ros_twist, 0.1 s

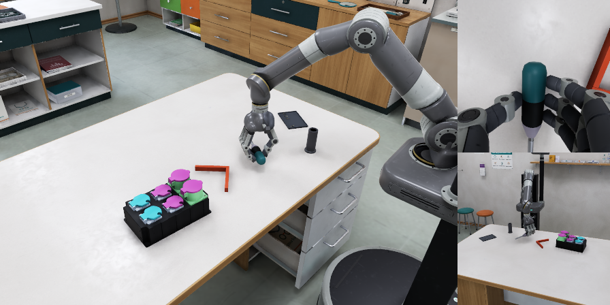R 602 212 68, -8 7 -99, 60 80 1, 29, tips 0 -28 175, 30 25 178, 0 25 178, -30 25 178. Base. Camera -129 1197 915, 55 -61 -57, -74 -67 1

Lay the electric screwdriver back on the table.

twist: {linear: {x: -0.028, y: -0.068, z: -0.095}, angular: {x: -0.13, y: -0.23, z: 0.20}}
gripper: {position: 0.015}
thumb: {thumb_x: 0.000, thumb_y: 0.000, thumb_z: 0.000}
index: {index_x: 0.000, index_y: 0.000, index_z: 0.000}
middle: {middle_x: 0.000, middle_y: 0.000, middle_z: 0.000}
ring: {ring_x: 0.000, ring_y: 0.000, ring_z: 0.000}
cmd_vel: {linear: {x: 0.000, y: 0.000}, angular: {z: 0.00}}
